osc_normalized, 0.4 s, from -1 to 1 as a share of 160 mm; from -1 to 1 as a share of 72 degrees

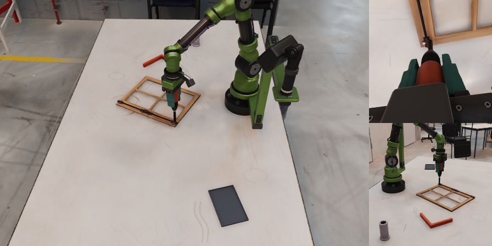R 306 142 129, 0 0 -100, -45 -89 0, 37. Camera 219 1229 1043, 3 -72 -69, -100 -4 -1

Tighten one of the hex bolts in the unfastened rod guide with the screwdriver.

[0.000, 0.000, 0.000, 0.000, 0.000, 0.000, 1.00]
